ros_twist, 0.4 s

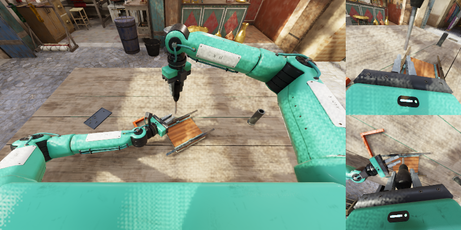R 553 -15 269, -2 0 -100, 59 -81 -1, 37. L 529 9 98, 69 -69 -20, -70 -71 0, 14. Base. Head 0 52. Camera 131 1 632, 61 0 -79, 0 -100 0

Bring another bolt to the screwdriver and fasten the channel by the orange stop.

right_twist: {linear: {x: 0.002, y: 0.002, z: -0.061}, angular: {x: 0.00, y: 0.00, z: 0.00}}
right_gripper: {position: 0.028}
left_twist: {linear: {x: -0.016, y: 0.054, z: -0.047}, angular: {x: 0.73, y: 0.73, z: 0.01}}
left_gripper: {position: 0.000}
cmd_vel: {linear: {x: 0.000, y: 0.000}, angular: {z: 0.000}}
head: {pan: 0.00, tilt: 0.00}
